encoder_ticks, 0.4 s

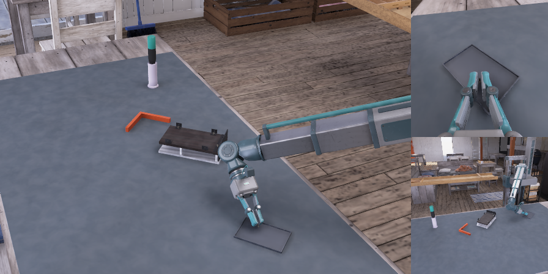R joints 37 69 144 144 49 -106 56, 623 -219 29, 6 87 -49, 100 -8 -2, 6. Torso joints 680. Base. Camera 1311 812 1097, -38 -76 -54, -90 43 2
2464,2832,144,144,2608,846,2683,6,680,0,0,2048

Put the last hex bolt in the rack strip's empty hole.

2507,2885,146,146,2502,834,2889,4,680,0,0,2048
